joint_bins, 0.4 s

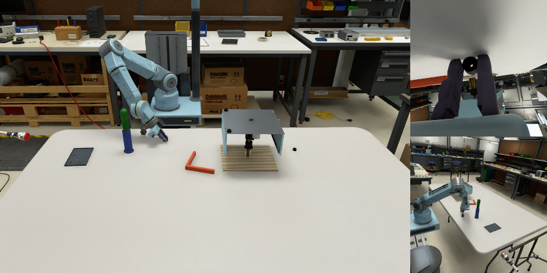R joints 51 51 48 127 3 20 -107, 468 19 15, 11 61 -79, -99 17 0, 18. Torso joints 431. Base. Camera 1882 163 811, -87 4 -49, 4 100 1

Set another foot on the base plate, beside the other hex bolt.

131 121 133 128 128 135 129 0 128 128 128 128
